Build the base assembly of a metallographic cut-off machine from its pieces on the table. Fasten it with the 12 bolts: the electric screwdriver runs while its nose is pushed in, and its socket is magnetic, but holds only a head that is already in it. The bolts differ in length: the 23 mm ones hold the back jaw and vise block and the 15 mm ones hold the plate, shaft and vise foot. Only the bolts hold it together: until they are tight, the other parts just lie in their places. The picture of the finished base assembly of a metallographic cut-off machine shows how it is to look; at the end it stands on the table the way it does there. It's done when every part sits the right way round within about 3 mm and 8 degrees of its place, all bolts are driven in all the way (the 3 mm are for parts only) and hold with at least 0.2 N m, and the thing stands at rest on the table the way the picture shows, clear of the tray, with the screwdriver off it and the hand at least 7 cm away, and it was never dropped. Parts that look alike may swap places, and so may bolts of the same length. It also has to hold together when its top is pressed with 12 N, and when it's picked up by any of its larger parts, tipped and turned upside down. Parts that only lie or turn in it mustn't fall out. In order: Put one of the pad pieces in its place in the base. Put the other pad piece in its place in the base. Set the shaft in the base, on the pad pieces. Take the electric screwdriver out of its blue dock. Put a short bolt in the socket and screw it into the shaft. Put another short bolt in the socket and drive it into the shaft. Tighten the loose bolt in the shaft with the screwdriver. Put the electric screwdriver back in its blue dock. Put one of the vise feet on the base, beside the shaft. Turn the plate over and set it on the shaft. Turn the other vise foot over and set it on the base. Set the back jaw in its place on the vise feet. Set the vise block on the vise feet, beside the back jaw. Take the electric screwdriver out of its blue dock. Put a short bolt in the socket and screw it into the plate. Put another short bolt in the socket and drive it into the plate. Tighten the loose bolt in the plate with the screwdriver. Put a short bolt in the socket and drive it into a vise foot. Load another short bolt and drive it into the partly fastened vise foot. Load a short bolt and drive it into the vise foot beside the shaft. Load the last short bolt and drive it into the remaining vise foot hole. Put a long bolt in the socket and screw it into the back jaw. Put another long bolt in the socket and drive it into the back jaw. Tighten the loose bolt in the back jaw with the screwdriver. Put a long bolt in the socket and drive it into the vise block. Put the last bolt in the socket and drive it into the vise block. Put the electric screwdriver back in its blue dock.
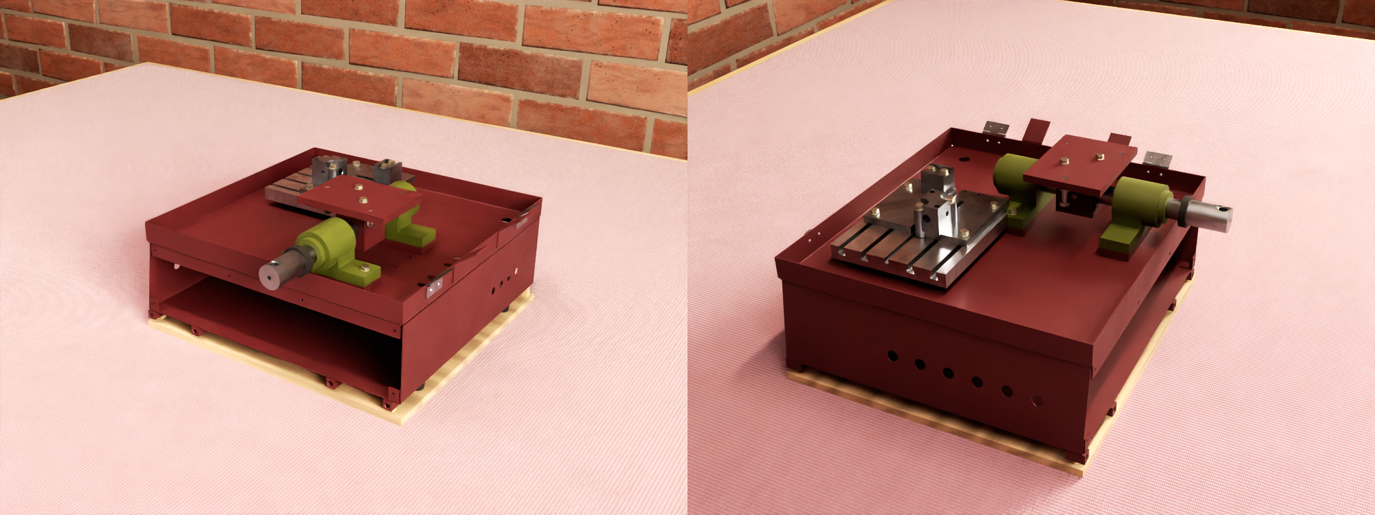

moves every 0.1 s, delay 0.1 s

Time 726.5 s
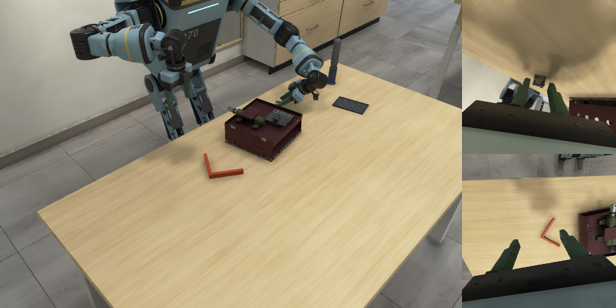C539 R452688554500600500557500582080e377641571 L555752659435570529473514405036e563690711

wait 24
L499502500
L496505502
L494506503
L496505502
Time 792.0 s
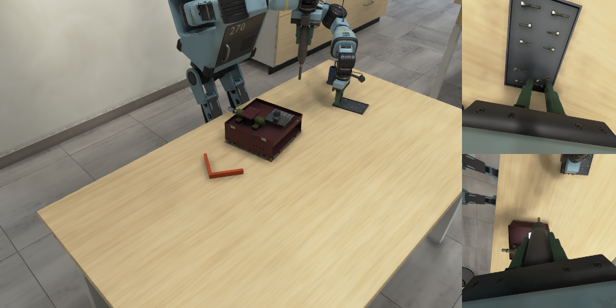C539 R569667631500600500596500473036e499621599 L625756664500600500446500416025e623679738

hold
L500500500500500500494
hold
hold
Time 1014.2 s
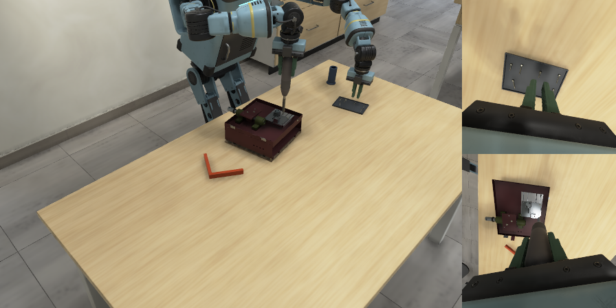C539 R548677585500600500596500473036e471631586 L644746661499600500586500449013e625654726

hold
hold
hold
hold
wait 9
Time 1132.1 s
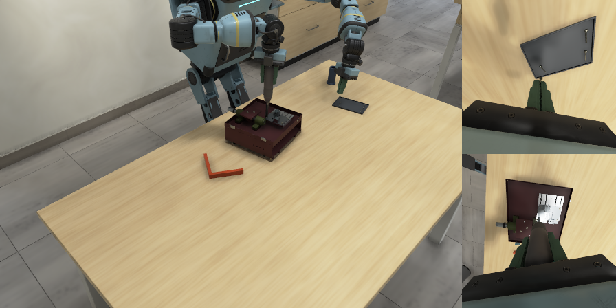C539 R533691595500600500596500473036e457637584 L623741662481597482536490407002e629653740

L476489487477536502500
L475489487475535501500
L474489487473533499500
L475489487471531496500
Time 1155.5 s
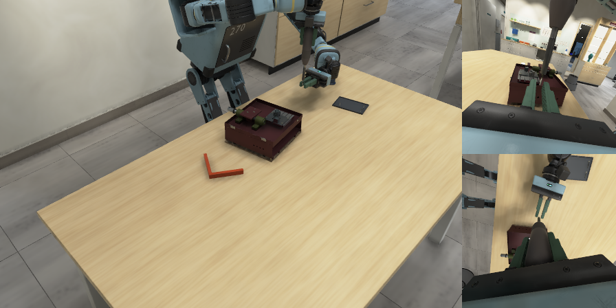C539 R574669636500600500596500473036e506623603 L574716636428499430430499572013e605710751

R501486500
R501492500
hold
R500498501
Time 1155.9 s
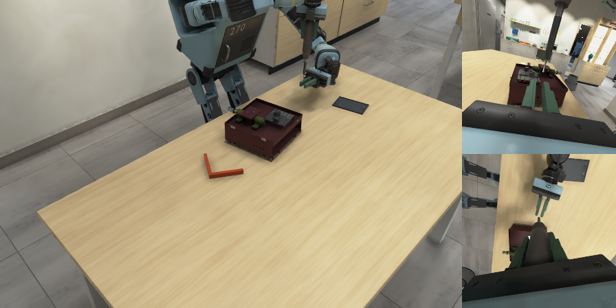C539 R575664636500600500596500473036e506620604 L574716636428499430430499572013e605710751

hold
hold
hold
hold
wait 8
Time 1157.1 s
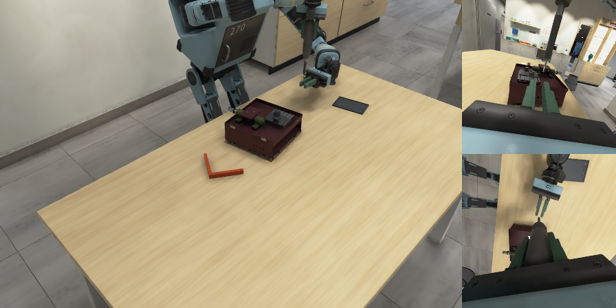C539 R575663637500600500596500473036e506620604 L574716636428499430430499572013e605710751

hold
hold
hold
hold
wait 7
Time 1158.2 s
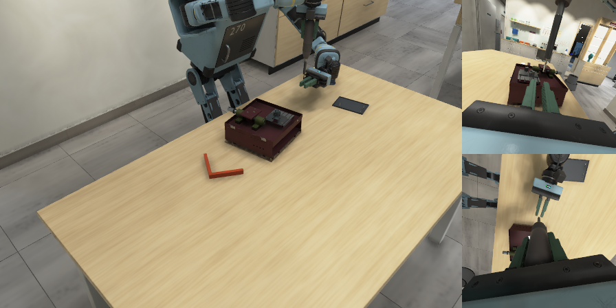C539 R575663637500600500596500473036e506620604 L574716636428499430430499572013e605710751

hold
hold
hold
hold
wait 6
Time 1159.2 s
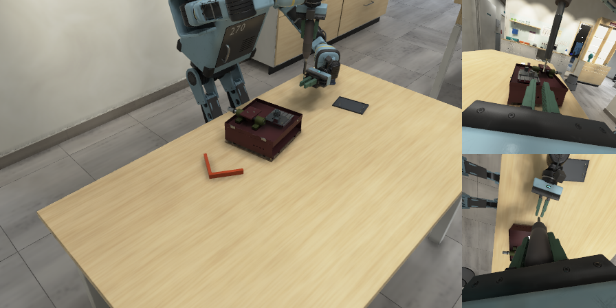C539 R575663637500600500596500473036e506620604 L574716636428499430430499572013e605710751

hold
hold
hold
hold
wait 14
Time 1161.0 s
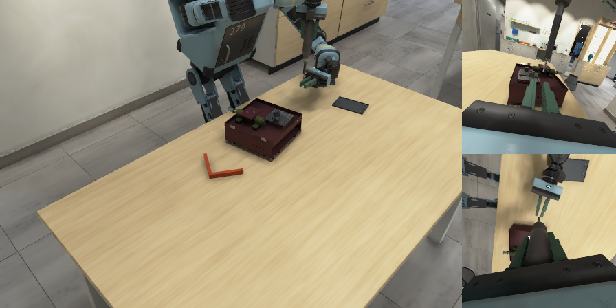C539 R575663637500600500596500473036e506620604 L574716636428499430430499572013e605710751

hold
hold
hold
hold
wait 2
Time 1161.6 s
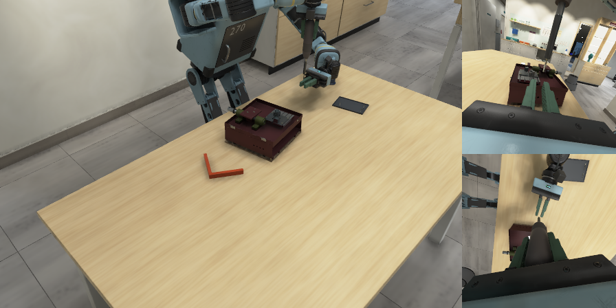C539 R575663637500600500596500473036e506620604 L574716636428499430430499572013e605710751

hold
hold
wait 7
R499498500
R495499493 L504501504504500501500
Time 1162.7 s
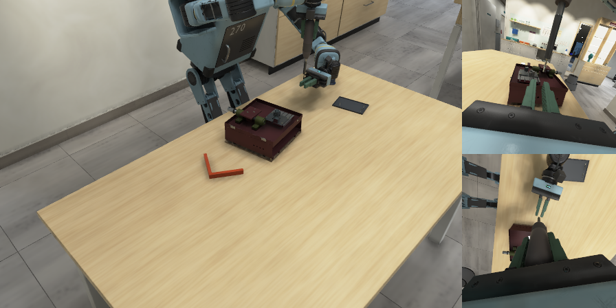C539 R575663637500600500596500473036e506620604 L574716636428499430430499572013e605710751

R489500483 L511502510509500503500
R483503472e477503484 L516505511519499507500
R477505464 L517509508530498511500
R474507459 L517511506536495514500
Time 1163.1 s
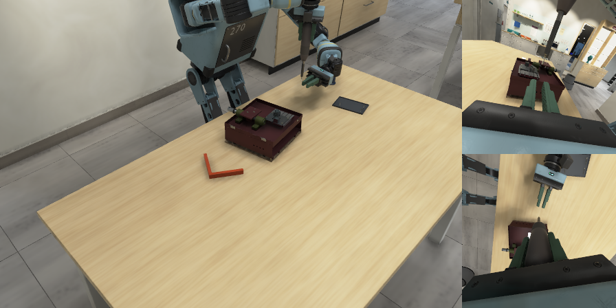C539 R570664630500600500596500473036e500621600 L578718639429506430430485570013e609705754

R473510458 L516514507539492515500
R473507458e464507483 L516512507538490514500
R471505456 L517512507538489514500
R469505456 L517512507538486513500e518466494
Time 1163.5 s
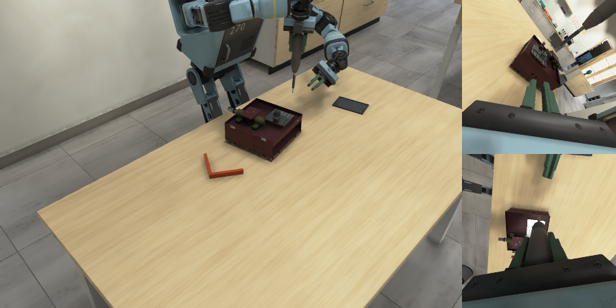C539 R559668612500600500596500473036e485625591 L585723642432529433433438541013e618692755

R470503459 L518509506537484512500
R473504465 L518512507536480512500
R479505473 L517514507534477511500
R486503481 L519510507533475509500
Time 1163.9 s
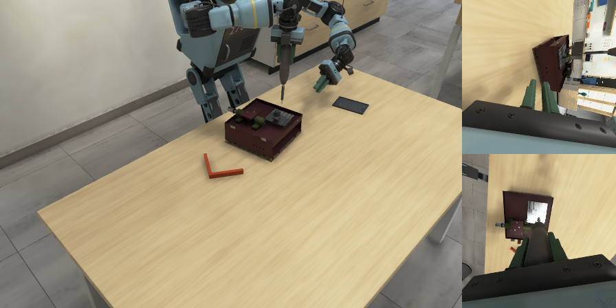C539 R546671594500600500596500473036e471629586 L593728645439552440445418484013e625679752

R491505489 L519511507532474509500
R495505495 L519511507531473509500
R498503498 L518510508531472508500e504469483
R500501500 L518510509531471507500
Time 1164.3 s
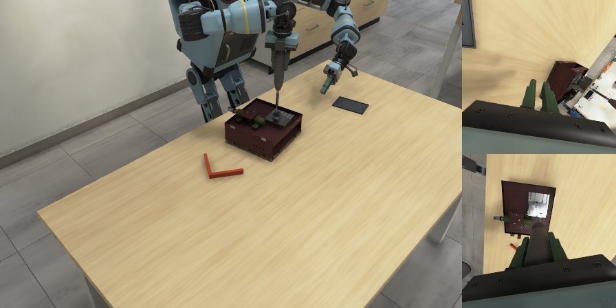C539 R542673588500600500596500473036e466631585 L601733648452571449473433431013e629666748

R500500501 L519511509530470506500
R500501501 L518512509528468504500
L519509508525466501500
L519508508523465500500
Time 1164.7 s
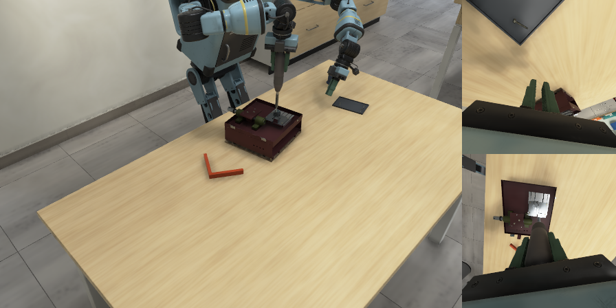C539 R542674588500600500596500473036e465631585 L609738652465587465516469406013e629655740

L520509508522464499500
L519509508521463497500e494487479
L518508507519462495500
L518507507517463493500
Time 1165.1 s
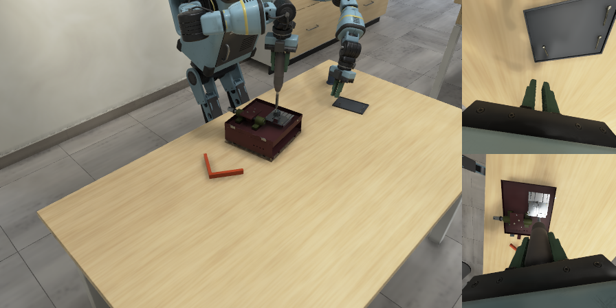C539 R542674588500600500596500473036e465631585 L618742655480596482563498423013e627648731

L518506507514464492500e493494481
L514506506510470493500e496503489
L510505505507479494500
L505502503504488496500
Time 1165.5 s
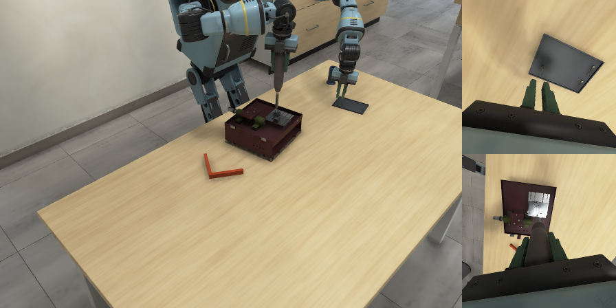C539 R542675588500600500596500473036e466631585 L625745658496600497593502464013e624646724

hold
hold
hold
hold
hold
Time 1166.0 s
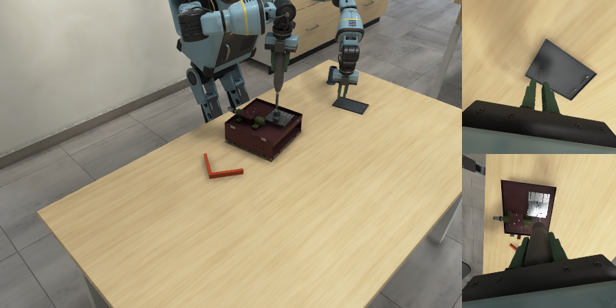C539 R542674588500600500596500473036e466631585 L626746659500600500597500475013e624646722

hold
hold
hold
hold
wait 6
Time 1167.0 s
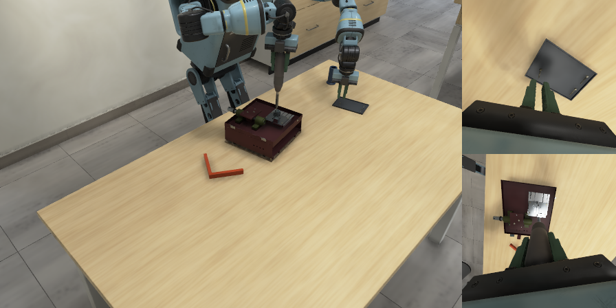C539 R542674588500600500596500473036e466631585 L626746659500600500597500474013e624646722

hold
hold
hold
hold
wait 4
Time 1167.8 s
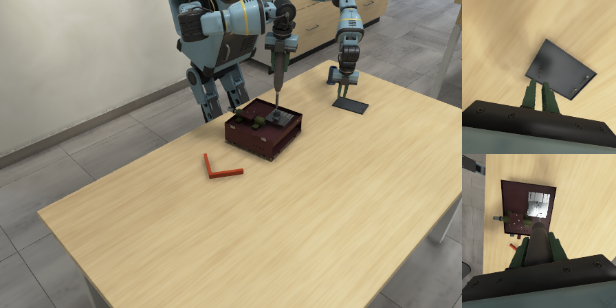C539 R542674588500600500596500473036e466631585 L626746659500600500597500474013e624646722

hold
hold
hold
hold
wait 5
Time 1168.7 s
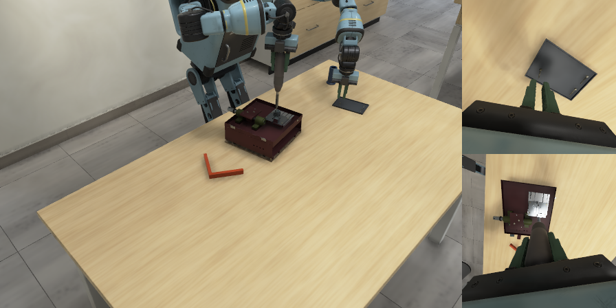C539 R542674588500600500596500473036e466631585 L626746659500600500597500474013e624646722

hold
hold
hold
hold
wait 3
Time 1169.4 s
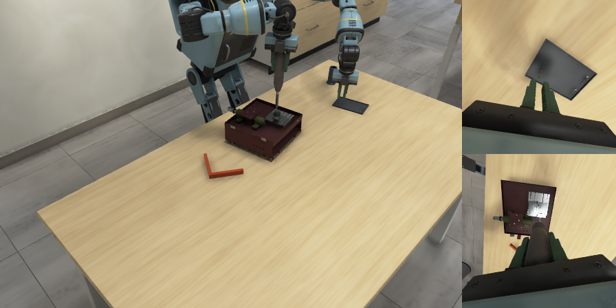C539 R542674588500600500596500473036e466631585 L626746659500600500597500474013e624646722

hold
hold
hold
hold
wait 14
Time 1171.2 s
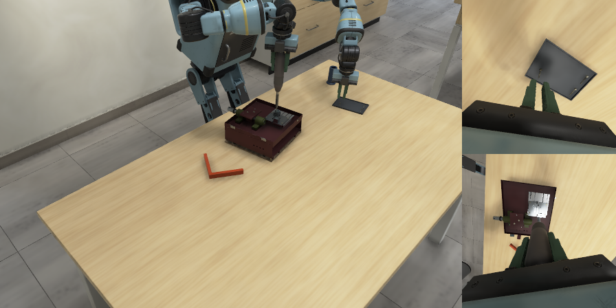C539 R542674588500600500596500473036e466631585 L626746659500600500597500474013e624646722

hold
hold
hold
hold
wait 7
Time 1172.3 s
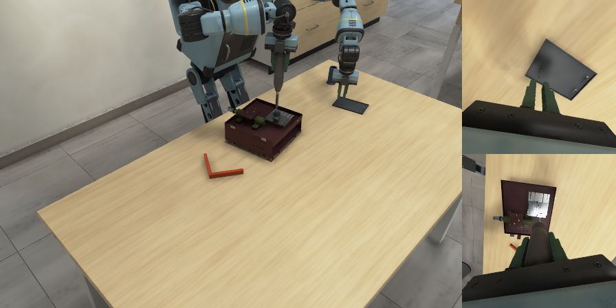C539 R542674588500600500596500473036e466631585 L626746659500600500597500474013e624646722

hold
hold
hold
hold
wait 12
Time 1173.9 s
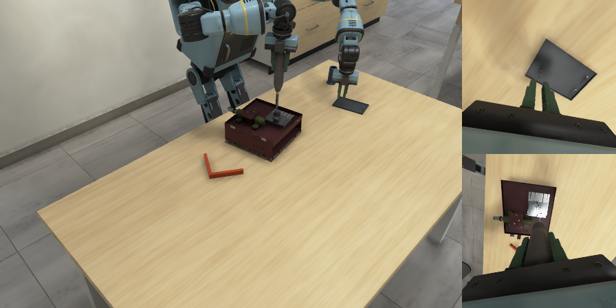C539 R542674588500600500596500473036e466631585 L626746659500600500597500474013e624646722

hold
hold
hold
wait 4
L502500500
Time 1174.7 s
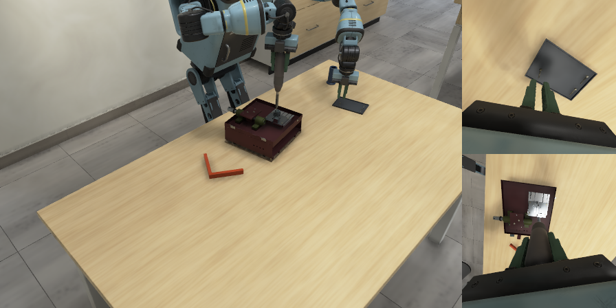C539 R542674588500600500596500473036e466631585 L626746659500600500597500474013e624646722

R500501500 L509500499500502500500
R500503500 L519500498500505500500
R499506501 L530500495500508500500
R499508502 L537501494500510500500
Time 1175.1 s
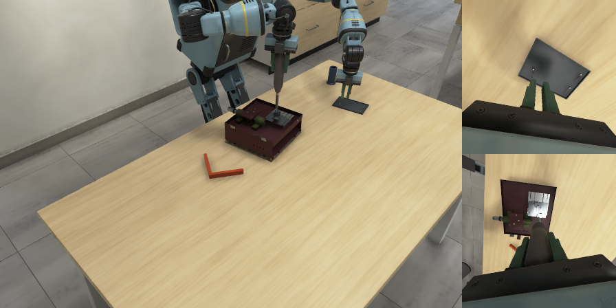C539 R542676588500600500596500473036e465632585 L632746658500600500595500470013e624647722

R499508502 L538501494500511500500
R500507501 L535501495500511500500
R500504500 L528500495500508500500
R500502499 L520500496500505500500
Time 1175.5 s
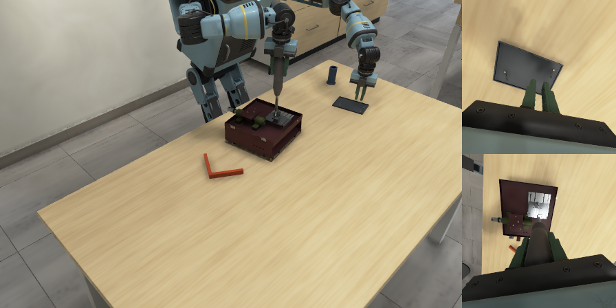C539 R541680588500600500596500473036e465634585 L648746656499600500589501455013e622654720

R500501499 L511500498500503499500
R500501500
R500501500
R500501500
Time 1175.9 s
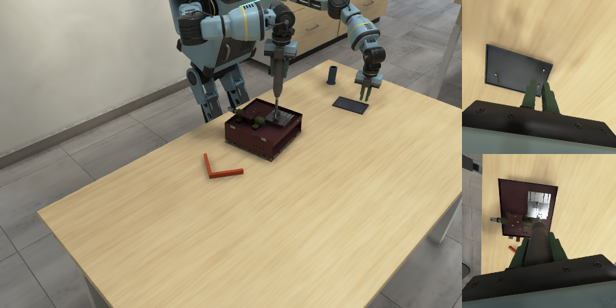C539 R542681588500600500596500473036e465634585 L652746655500600500588500452013e621657717

R500501500
R500501501
hold
hold
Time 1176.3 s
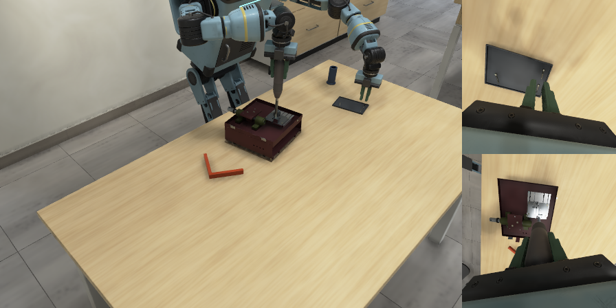C539 R542682588500600500596500473036e465635585 L652746655500600500588500452013e621657717

R500499501
hold
R500499500
hold
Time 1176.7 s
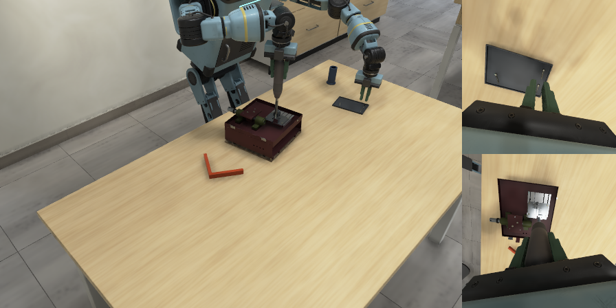C539 R542682588500600500596500473036e465635585 L652746655500600500588500452013e621657717

hold
hold
hold
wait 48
R500501501
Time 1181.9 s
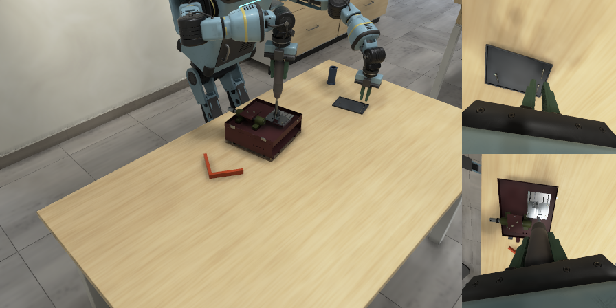C539 R542682588500600500596500473036e465635585 L652746655500600500588500452013e621657717

R500505501
R499506500
R499504500
R499502500
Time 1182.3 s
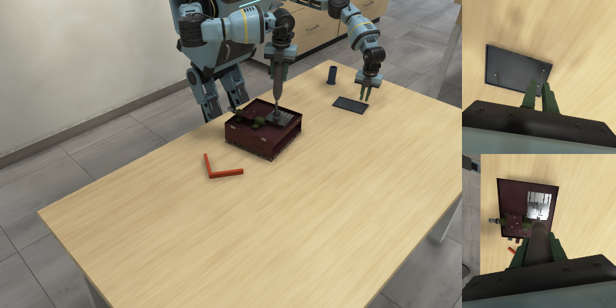C539 R542684588500600500596500473036e465636584 L652746655500600500588500452013e621657717

hold
R500500500e499497500
R500500500
R500500500
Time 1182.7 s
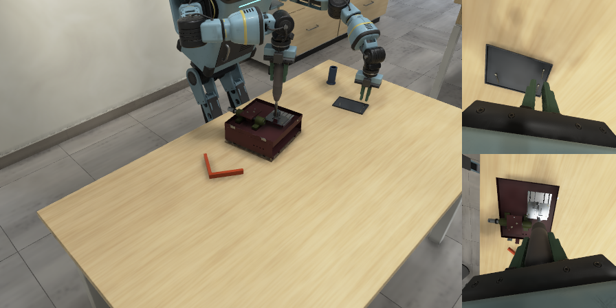C539 R541685588500600500596500473036e464636584 L652746655500600500588500452013e621657717

hold
R500500500
hold
R500500501
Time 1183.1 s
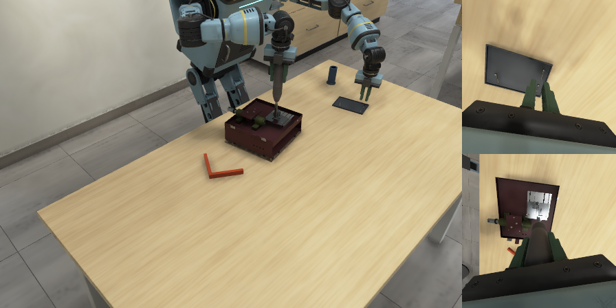C539 R541686588500600500596500473036e464636584 L652746655500600500588500452013e621657717

hold
hold
R500499500
hold
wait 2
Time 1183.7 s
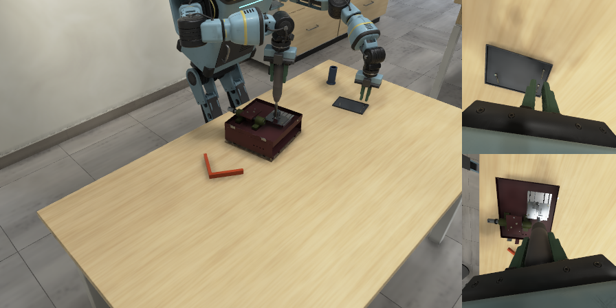C539 R541686588500600500596500473036e465636584 L652746655500600500588500452013e621657717

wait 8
R501500500
R501501500
R501503500
R500504500
hold
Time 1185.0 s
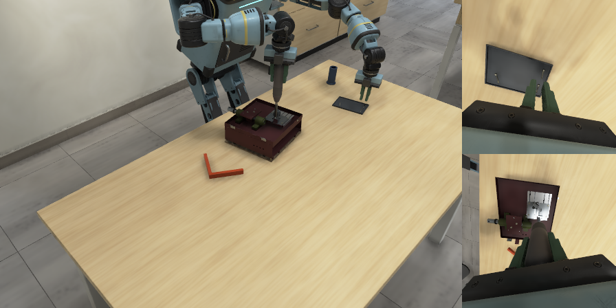C539 R542686588500600500596500473036e465636584 L652746655500600500588500452013e621657717

hold
hold
hold
hold
